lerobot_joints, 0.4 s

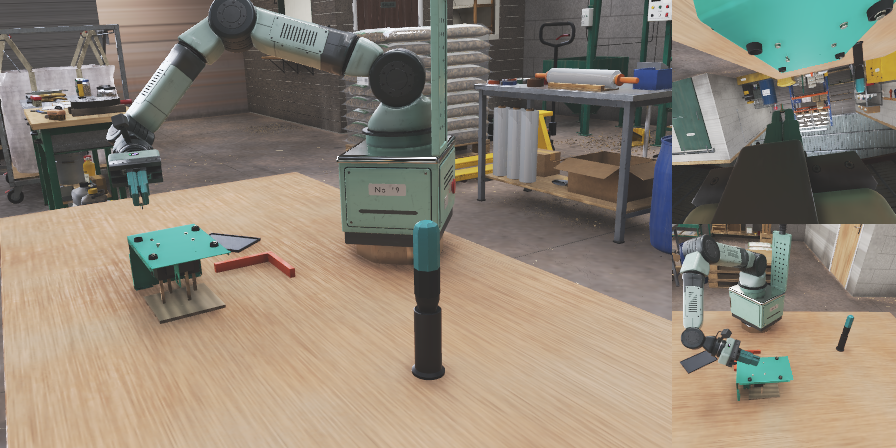R joints -9 64 25 80 49 68 47, 401 369 212, -55 75 -36, -81 -59 0, 5. Camera -294 1335 479, 30 -91 -29, -95 -30 -5
{"j1.pos": -9.1, "j2.pos": 64.3, "j3.pos": 24.5, "j4.pos": 79.7, "j5.pos": 48.5, "j6.pos": 68.0, "j7.pos": 46.6, "grip.pos": 6}

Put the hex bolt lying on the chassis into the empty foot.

{"j1.pos": -6.2, "j2.pos": 77.0, "j3.pos": 27.9, "j4.pos": 66.6, "j5.pos": 50.0, "j6.pos": 81.5, "j7.pos": 46.0, "grip.pos": 6}
